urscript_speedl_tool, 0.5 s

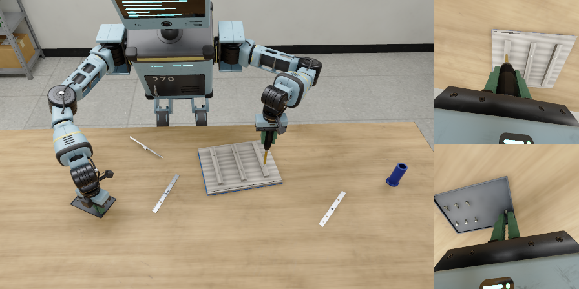R -439 1091 684, 0 100 0, 91 0 -41, 7. L 199 925 889, 1 100 -1, -100 1 -4, 29. Base. Camera 1871, 0 73 68, 100 0 0

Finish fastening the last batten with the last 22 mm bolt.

speedl(in_tool([0.000, 0.000, 0.000, 0.00, 0.00, 0.00]), a=5) # right
rq_move(235) # right
speedl(in_tool([-0.001, 0.003, 0.009, 0.00, 0.00, 0.00]), a=5) # left
rq_move(254) # left
set_base([0.000, 0.000, 0.000])
